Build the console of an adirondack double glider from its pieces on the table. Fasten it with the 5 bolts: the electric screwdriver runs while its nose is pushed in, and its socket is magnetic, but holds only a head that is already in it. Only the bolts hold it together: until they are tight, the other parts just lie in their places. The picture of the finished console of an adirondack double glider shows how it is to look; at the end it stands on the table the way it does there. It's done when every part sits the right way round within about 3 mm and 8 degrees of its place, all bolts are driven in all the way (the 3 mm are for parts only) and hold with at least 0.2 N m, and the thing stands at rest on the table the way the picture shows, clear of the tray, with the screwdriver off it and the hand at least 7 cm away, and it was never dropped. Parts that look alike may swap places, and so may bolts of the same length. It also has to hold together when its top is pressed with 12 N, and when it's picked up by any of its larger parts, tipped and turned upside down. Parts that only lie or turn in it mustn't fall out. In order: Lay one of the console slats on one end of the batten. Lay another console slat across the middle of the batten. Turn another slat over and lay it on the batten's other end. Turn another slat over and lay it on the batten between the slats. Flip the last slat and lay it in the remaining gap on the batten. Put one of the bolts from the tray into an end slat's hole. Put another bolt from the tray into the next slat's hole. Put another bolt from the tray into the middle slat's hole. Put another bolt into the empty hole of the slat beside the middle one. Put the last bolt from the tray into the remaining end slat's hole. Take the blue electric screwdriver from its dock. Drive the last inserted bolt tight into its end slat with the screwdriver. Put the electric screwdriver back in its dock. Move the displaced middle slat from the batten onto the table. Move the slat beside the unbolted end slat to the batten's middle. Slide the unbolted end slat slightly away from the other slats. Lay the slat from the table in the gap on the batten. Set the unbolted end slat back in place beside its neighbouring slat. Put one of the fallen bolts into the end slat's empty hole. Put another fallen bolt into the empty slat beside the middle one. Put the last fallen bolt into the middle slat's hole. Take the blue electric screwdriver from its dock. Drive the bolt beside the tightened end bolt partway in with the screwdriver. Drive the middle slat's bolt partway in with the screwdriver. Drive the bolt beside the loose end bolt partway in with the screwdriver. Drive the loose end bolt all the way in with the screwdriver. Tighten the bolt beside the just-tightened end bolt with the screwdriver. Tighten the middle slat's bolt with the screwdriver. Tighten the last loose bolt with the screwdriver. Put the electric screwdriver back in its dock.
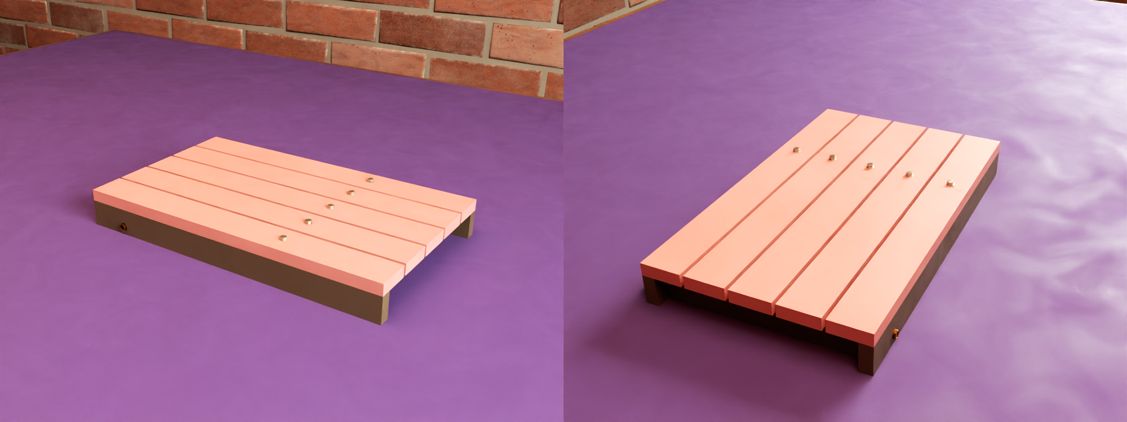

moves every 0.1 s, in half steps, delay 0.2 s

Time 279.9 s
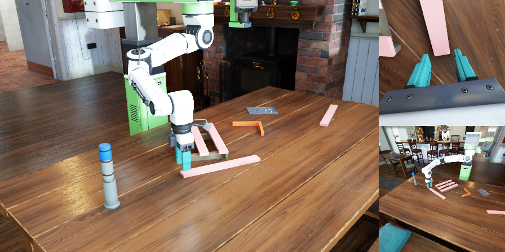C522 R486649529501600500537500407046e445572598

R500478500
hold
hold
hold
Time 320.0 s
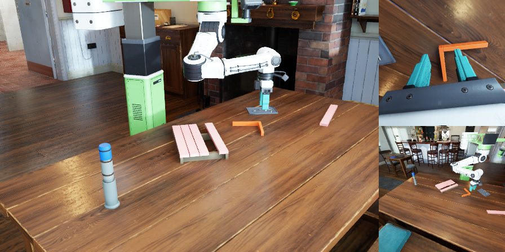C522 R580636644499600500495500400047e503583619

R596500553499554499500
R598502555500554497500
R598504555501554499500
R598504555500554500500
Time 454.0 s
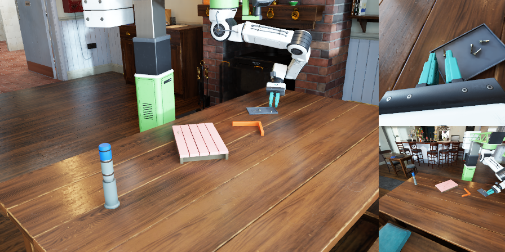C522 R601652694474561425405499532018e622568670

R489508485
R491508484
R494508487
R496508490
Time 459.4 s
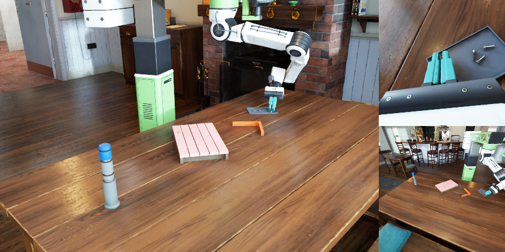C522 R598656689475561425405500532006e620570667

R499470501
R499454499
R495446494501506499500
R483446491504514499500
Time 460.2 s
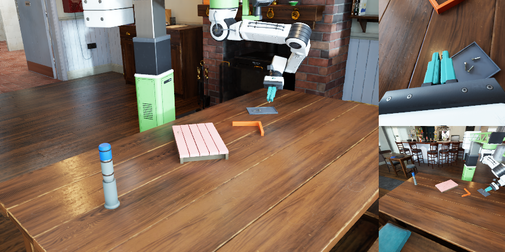C522 R593641686467566432410501544006e616559659

R433492461518556484500
R433492461518556481500
R434494463515556481500
R437494463514556479500
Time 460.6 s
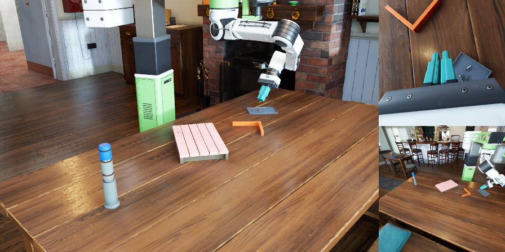C522 R579638678454577457434502575006e596553636

R438494461510556478500e320466441
R437494460508556476500
R438496459505556476500
R439496456503556476500
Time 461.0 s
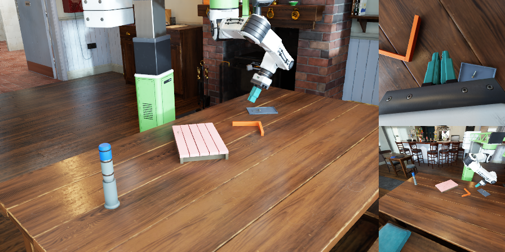C522 R566637670455588484470502595006e561545619

R440498454500554476500
R440498454498554474500
R440500452496556474500
R439500450491556475500
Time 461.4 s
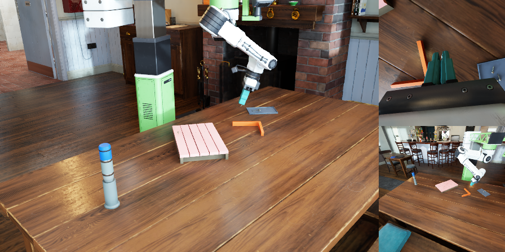C522 R553637660469595502511501599006e520536619

R439500450490556477500e354486592
R442502450488556478500e357514602
R443504449485556481500e378518607
R442504447484556482500
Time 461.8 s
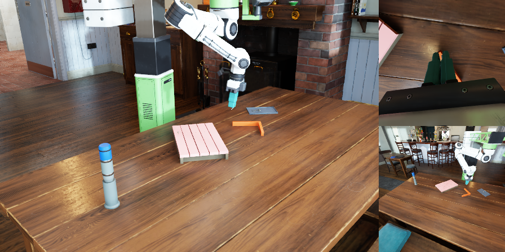C522 R540637650489599506551501586006e485530636

R439500447481556482500
R435502448478556485500
R436506447478554488500
R438508446478554490500e458520570
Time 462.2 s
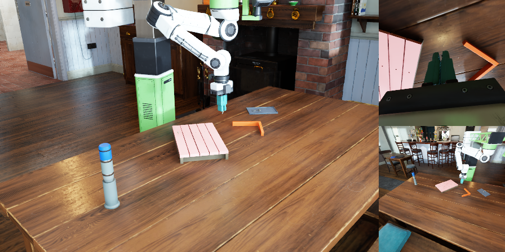C522 R528638638503600495582501557006e463532658

R436508444476556492500
R433508444475556496500e475520547
R432508446475556499500
R431506444473556500500
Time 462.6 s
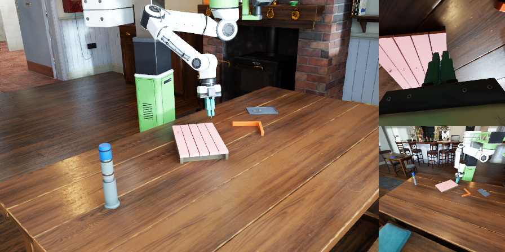C522 R514639626504597477598501519006e453535673

R431508444474554502500
R431510447477554504500
R439510456478548506500
R451510463483538508500
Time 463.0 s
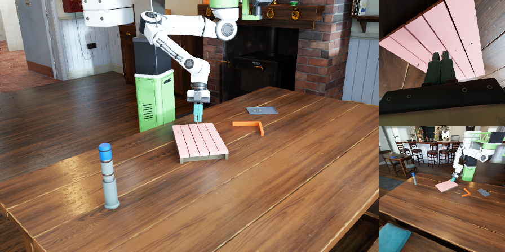C522 R499641614491591460598501479006e449543681

R467512476488526505500
R484510485494514503500
R493506495
hold
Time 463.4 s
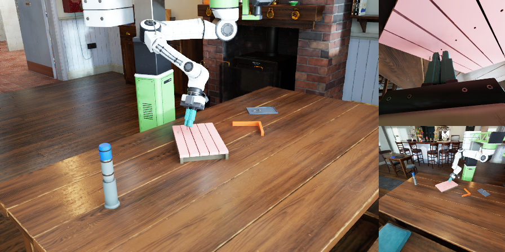C522 R490644607477586454589500455006e448552681

R500500500500500500500
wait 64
R501504501
R503508500
R501510499e500516500
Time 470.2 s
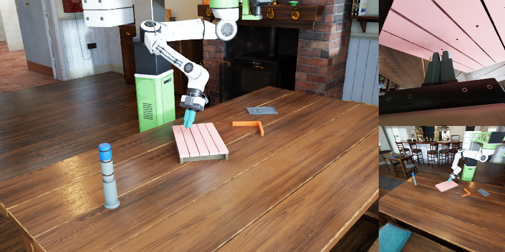C522 R489644607476586454589500454006e449553681

R500512500
R499508501
R500504500
R500506500
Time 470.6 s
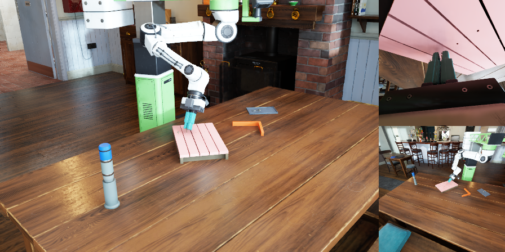C522 R490647607476586454589500454006e449556681

hold
R500502500
hold
R503502500
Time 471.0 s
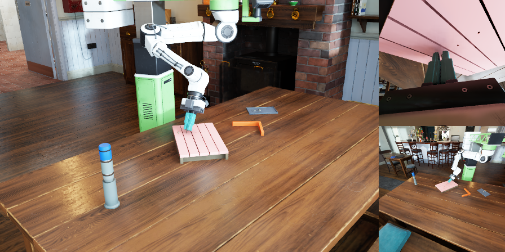C522 R490647607476586454589500454006e449556681

R503502503
hold
R500502503
R499502501
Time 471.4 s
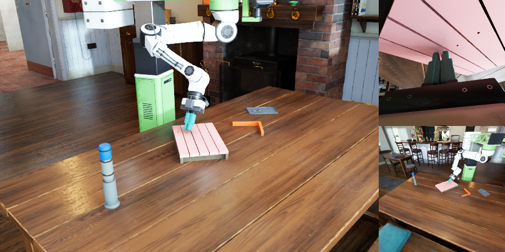C522 R490647607476585454589500454006e449556681

R497502500
R497502497
hold
hold
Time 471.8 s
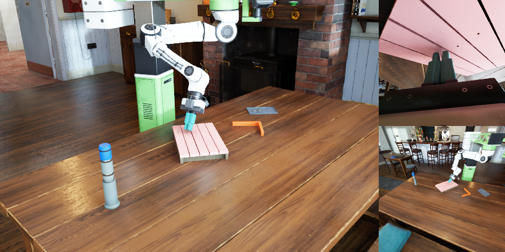C522 R490648607477586454589500454006e449556681

R499502499
hold
R499502499
hold
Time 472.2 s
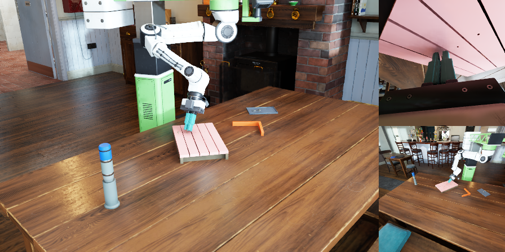C522 R490648607476586454589500454006e449557681

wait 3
R499500499499500501514
R499500499499500501507
hold
hold
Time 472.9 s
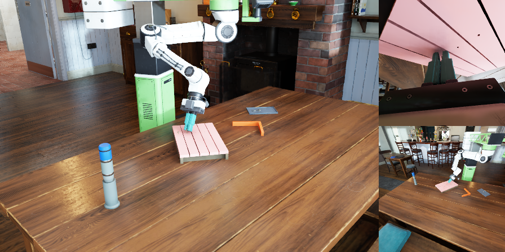C522 R490648607476586454589500454006e449557681

hold
hold
hold
hold
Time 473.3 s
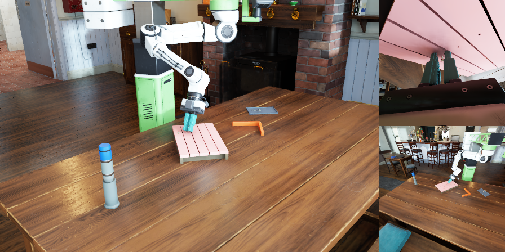C522 R490648607476585454589500454013e449557681

hold
hold
hold
hold
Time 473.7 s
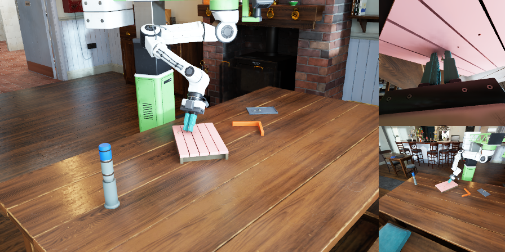C522 R490648607476585454589500454013e449557681

hold
hold
hold
hold
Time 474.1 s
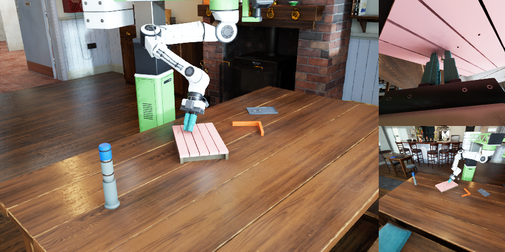C522 R490648607476585454589500454013e449557681

hold
hold
hold
hold
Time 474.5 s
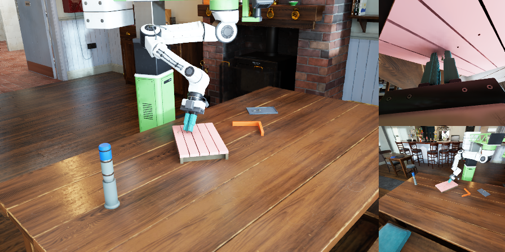C522 R490648607476585454589500454013e449557681

hold
hold
hold
hold
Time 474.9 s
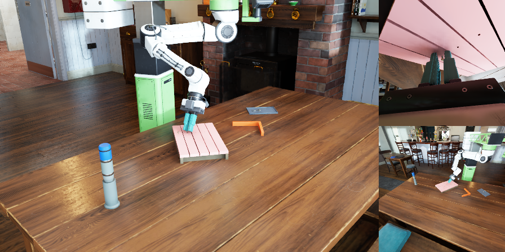C522 R490648607476585454589500454013e449557681

hold
hold
hold
hold
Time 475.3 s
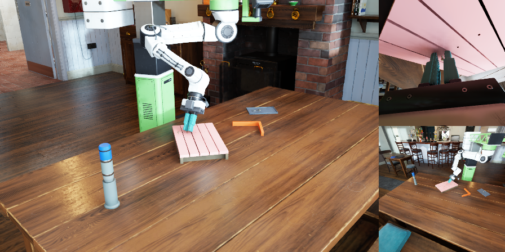C522 R490648607476585454589500454013e449557681

hold
hold
hold
hold
